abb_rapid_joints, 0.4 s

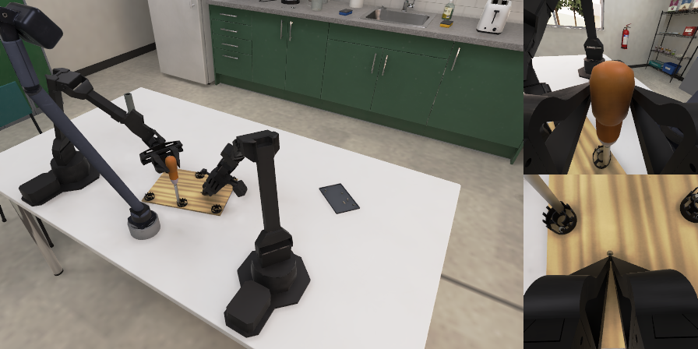R joints 54 16 118 49 36 91, 235 -76 782, -17 51 -84, 96 28 -2, 2. L joints 62 14 118 112 56 44, 148 -27 938, -39 -91 -14, -92 39 0, 36. Camera -491 -757 1633, 68 40 -62, 52 -86 0
T_ROB_R: MoveAbsJ [54.1,16.0,117.6,48.5,36.0,90.6], vmax, fine, tool0;
T_ROB_R: g_MoveTo 1.7;
T_ROB_L: MoveAbsJ [61.8,13.5,118.0,111.8,56.2,44.5], vmax, fine, tool0;
T_ROB_L: g_MoveTo 36.5;

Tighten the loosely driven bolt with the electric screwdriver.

T_ROB_R: g_MoveTo 0.0;
T_ROB_L: MoveAbsJ [61.8,13.5,118.0,111.8,56.2,44.4], vmax, fine, tool0;
T_ROB_L: g_MoveTo 32.4;
